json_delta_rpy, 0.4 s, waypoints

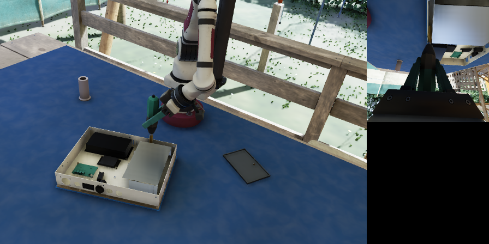R 269 34 138, 20 -63 -75, 95 30 -1, 34. Camera 969 546 768, -71 -39 -58, -54 84 9

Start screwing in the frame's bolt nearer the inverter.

{"arm": {"position": {"x": -0.3, "y": -0.1, "z": 1.8}, "rotation": {"roll": -0.2, "pitch": -0.2, "yaw": 0.1}, "grip": 0.00}}
